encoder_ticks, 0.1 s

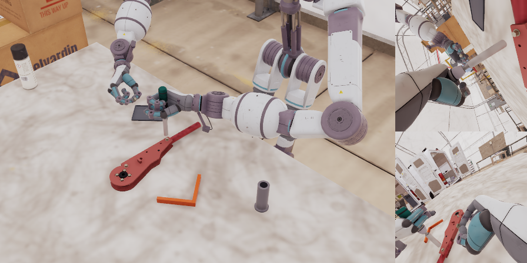R joints 16 69 -37 106 -32 18 153, 543 -266 899, 0 87 -49, 100 2 4, 0, tips 24 51 132, 28 68 135, 9 56 79. L joints 59 36 -91 113 -66 -33 25, 605 -120 977, 97 -23 5, 24 97 -5, 0, tips 47 -77 128, 30 -52 80, 7 -50 80. Torso joints 546. Base. Camera 1337 900 1970, -52 -54 -66, -70 71 -3
2234,2831,1627,3257,1678,2249,3789,0,24,51,132,28,68,135,9,56,79,2720,2461,1014,3331,1297,1672,2338,0,47,-77,128,30,-52,80,7,-50,80,546,0,0,2048

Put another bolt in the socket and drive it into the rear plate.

2121,2760,1749,3274,1749,2203,3725,0,27,67,123,31,51,124,9,56,79,2731,2465,1014,3346,1331,1671,2316,0,46,-80,126,31,-59,73,7,-51,79,546,0,0,2048
